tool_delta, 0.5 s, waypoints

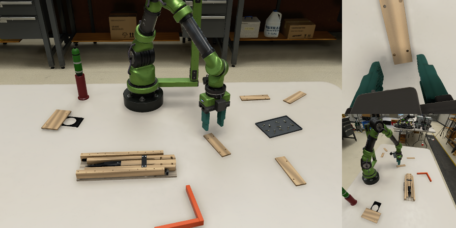R 151 659 919, 1 100 -3, -91 0 -42, 51. Camera 723, 0 56 83, 100 0 0

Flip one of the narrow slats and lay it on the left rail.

R483504551500506500500
